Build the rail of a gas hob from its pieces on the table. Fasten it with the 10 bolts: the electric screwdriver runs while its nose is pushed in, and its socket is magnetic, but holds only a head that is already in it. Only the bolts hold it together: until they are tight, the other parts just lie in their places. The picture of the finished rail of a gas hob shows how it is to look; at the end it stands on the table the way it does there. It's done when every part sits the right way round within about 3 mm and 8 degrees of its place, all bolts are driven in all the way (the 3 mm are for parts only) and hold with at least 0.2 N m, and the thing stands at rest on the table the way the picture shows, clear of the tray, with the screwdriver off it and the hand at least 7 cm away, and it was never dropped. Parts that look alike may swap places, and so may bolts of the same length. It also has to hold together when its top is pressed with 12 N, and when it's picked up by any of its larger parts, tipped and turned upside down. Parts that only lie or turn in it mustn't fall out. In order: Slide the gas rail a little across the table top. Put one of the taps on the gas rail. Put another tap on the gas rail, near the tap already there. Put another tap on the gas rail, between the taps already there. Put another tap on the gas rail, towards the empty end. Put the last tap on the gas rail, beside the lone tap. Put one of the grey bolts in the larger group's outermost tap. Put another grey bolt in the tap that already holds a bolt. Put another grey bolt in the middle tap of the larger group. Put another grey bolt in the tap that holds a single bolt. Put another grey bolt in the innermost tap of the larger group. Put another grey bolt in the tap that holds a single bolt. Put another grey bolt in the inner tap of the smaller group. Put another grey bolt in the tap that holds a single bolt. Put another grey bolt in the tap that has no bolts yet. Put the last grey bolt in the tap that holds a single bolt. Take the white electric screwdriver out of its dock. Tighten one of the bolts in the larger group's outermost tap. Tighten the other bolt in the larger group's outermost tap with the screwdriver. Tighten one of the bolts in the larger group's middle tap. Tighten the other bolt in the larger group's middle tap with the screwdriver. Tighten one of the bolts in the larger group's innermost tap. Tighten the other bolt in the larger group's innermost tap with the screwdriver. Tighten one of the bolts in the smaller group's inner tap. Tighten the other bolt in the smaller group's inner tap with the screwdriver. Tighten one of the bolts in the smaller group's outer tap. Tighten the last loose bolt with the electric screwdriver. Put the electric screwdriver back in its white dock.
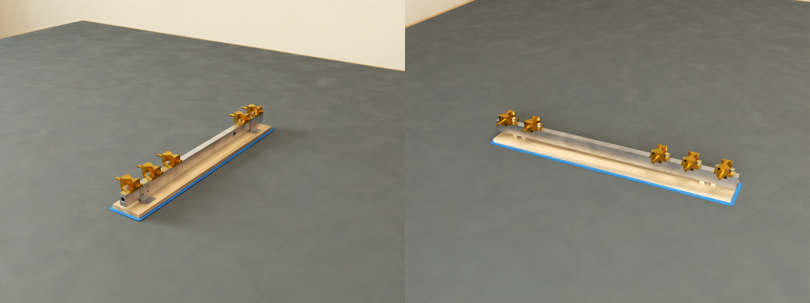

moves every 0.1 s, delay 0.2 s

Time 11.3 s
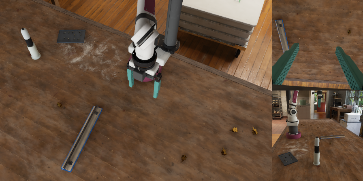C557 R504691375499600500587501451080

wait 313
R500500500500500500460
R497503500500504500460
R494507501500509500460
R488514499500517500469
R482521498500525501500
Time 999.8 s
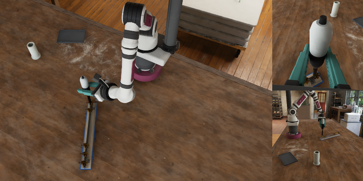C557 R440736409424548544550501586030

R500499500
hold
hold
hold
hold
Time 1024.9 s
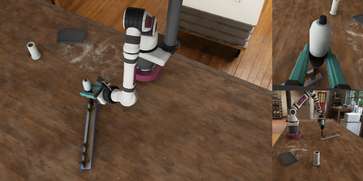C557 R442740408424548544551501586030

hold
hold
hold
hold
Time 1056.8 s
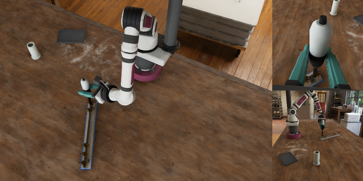C557 R440740409424548544551500586030

hold
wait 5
R500501500
R500502500
hold
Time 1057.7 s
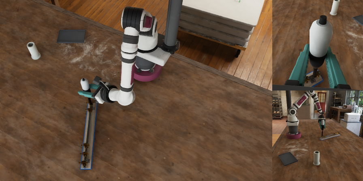C557 R441740409424548544551500586030

R499503500
hold
R499503501
hold
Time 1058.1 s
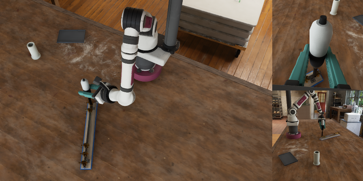C557 R441741409424548544551500586030

R500503501
hold
hold
R498502500
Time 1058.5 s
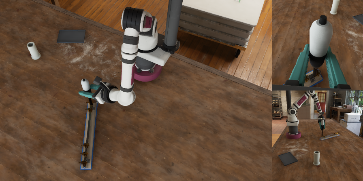C557 R441741409424548544551500586030

hold
R498503500
hold
hold
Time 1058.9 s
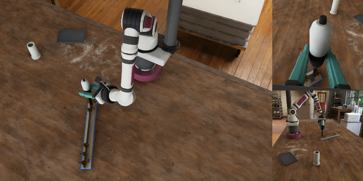C557 R441741409425549544551500586030

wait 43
R499502501
R499501501
R500500500
R500500500
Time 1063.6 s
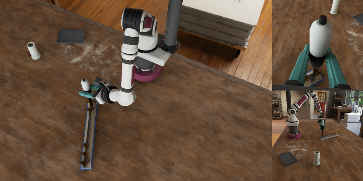C557 R441741409424548544551500586030

R500500500
R500499500
R500498500
R500498500
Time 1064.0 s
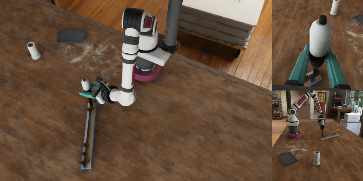C557 R441740409424548544551500586030

R499497501
R499495501
R499493501
R499492501
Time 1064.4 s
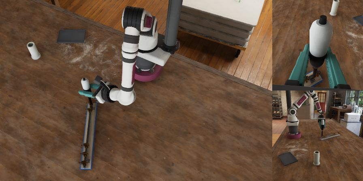C557 R441739409424548544551501586030

R498493500
R498495500
hold
hold
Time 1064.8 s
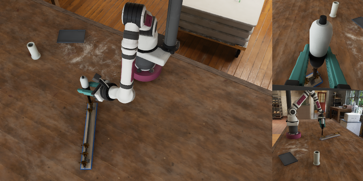C557 R440736409424548544551501586029

R500499500
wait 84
R501500499
R504501498
R507502497
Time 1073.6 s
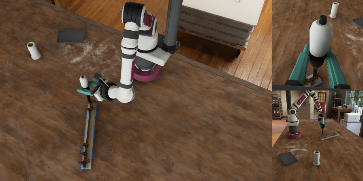C557 R440736409424547544551501586029

R509503497
R508505498
R505506499
R502506500
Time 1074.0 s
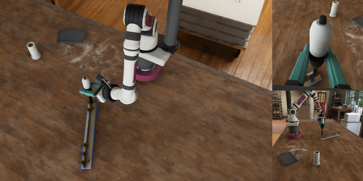C557 R443737408424547544551501586029

R501507500
R501507500
R500506500
hold
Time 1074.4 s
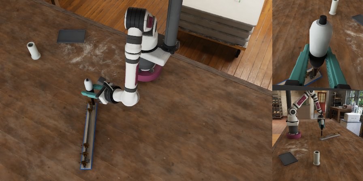C557 R444740408424547544551501586029

R500501500
R500501500
hold
hold
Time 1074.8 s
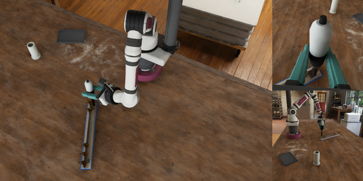C557 R444742408424547544551501586029

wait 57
R499499500
hold
hold
hold
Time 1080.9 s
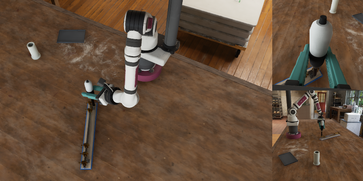C557 R444742408424547544551501586029

R499500500
hold
hold
R500499500
hold
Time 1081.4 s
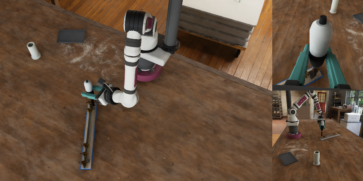C557 R443742408424548544551501586029

hold
hold
hold
hold
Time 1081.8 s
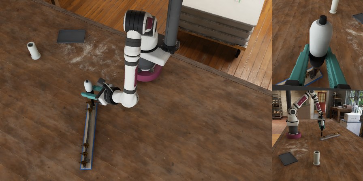C557 R443742408424548544551501586029

hold
hold
hold
hold
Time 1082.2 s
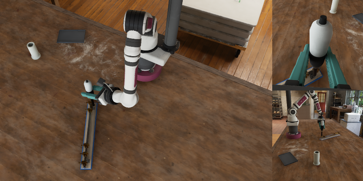C557 R443742408424548544551501586029

hold
hold
hold
hold
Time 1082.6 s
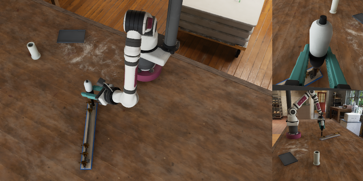C557 R443742408424548544551501586029

hold
hold
hold
hold
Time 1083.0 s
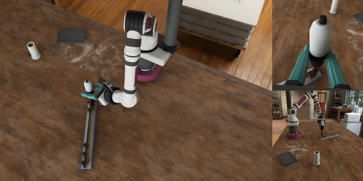C557 R443742408424548544551501586029

hold
hold
hold
hold
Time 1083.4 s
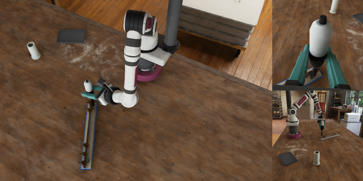C557 R443742408424547544551501586029

hold
hold
hold
hold
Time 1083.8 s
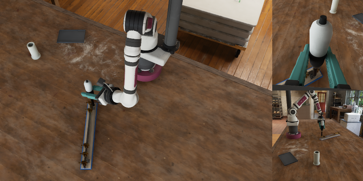C557 R443742408424547544551501586029

hold
hold
hold
hold
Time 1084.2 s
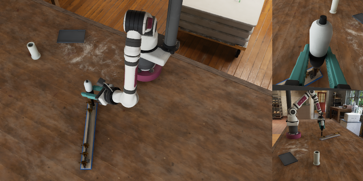C557 R443742408424547544551501586029

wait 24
R501500500
R502499499
R502498499
R501496500
R500494501
R499491501
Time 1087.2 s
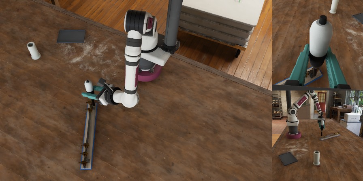C557 R444741408424548544551501586029

R498490502
R496490504
R494492506
R493496509
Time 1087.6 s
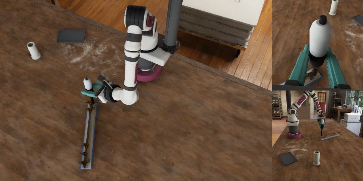C557 R443737409424548544551501586029

R492498509
R494498507
R497498505
hold
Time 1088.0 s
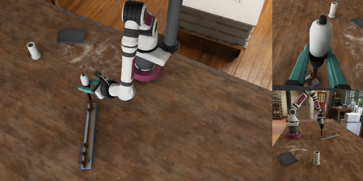C557 R440736413424548544551501586029

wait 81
R500500500
R501502500
R502504500
R502506500
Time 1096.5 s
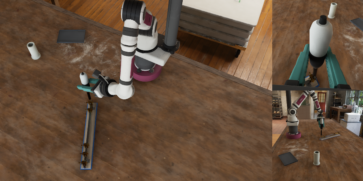C557 R440736413424547544551501586029

R502507501
R502505500
R501503500
R500502499
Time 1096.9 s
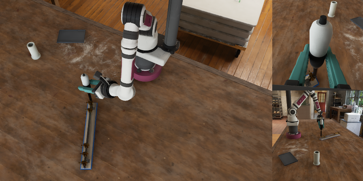C557 R441739413424547544551501586029

hold
R500500499
hold
hold
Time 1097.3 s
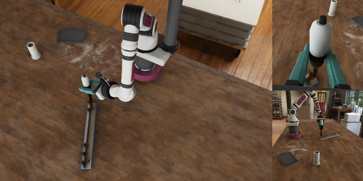C557 R441740413424547544551501586029

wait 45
R500500500
R500501500
R500502500
hold
hold
hold
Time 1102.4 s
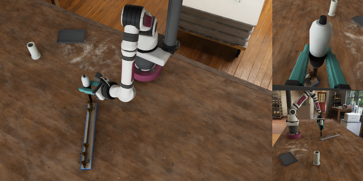C557 R441740413424547544551501586029

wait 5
R500502500
hold
R500502500
R500503501
hold
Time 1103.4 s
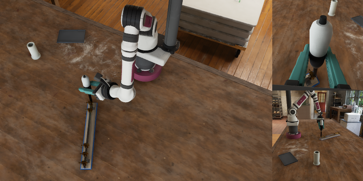C557 R441740413424547544551501586029

R500503500
hold
hold
hold
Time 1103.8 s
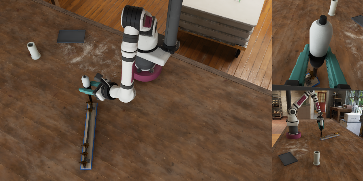C557 R441741413424547544551501586029

R499502500
hold
R500502501
R500502501
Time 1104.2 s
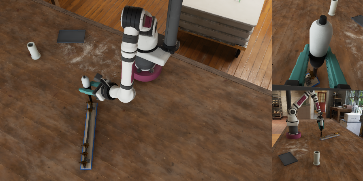C557 R440741413424548544551501586029

R500502500
R500503500
hold
hold
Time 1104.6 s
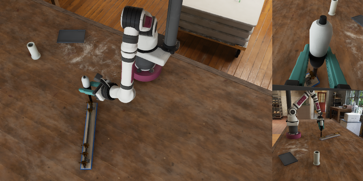C557 R441741413424547544551501586029

hold
hold
hold
hold
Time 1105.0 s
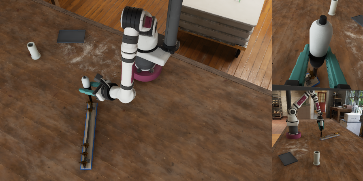C557 R441742413424547544551501586029

hold
hold
hold
hold
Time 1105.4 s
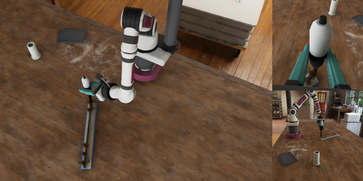C557 R441742413424547544551501586029

hold
R500502500
hold
hold
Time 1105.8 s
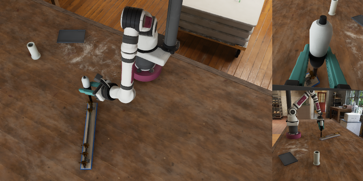C557 R441742413424547544551501586029

R500502500
hold
R500502500
hold
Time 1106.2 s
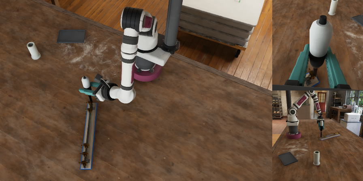C557 R441742413424547544551501586029

R500502500
R499503501
hold
R500502500
